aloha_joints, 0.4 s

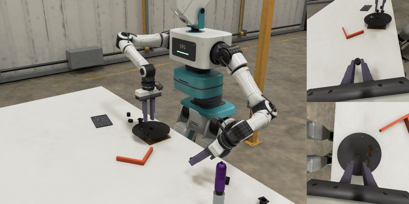R joints 96 6 -109 99 -87 71 -2, 378 26 89, 1 0 -100, 100 5 1, 30. L joints -3 48 25 84 -91 95 98, 406 436 69, 30 -63 -72, -91 -40 -3, 21. Torso joints 353. Base. Camera 1081 1237 751, -48 -79 -38, -85 52 -2
[-0.056, 0.831, 0.432, 1.463, -1.589, 1.655, 1.708, 0.16, 1.682, 0.113, -1.908, 1.724, -1.516, 1.235, -0.035, 0.23, 0.353, 0.000, 0.000, 0.000]

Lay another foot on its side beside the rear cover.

[-0.042, 0.769, 0.343, 1.692, -1.624, 1.621, 1.402, 0.00, 1.726, 0.384, -1.948, 1.921, -1.547, 1.225, -0.112, 0.23, 0.353, 0.000, 0.000, 0.000]
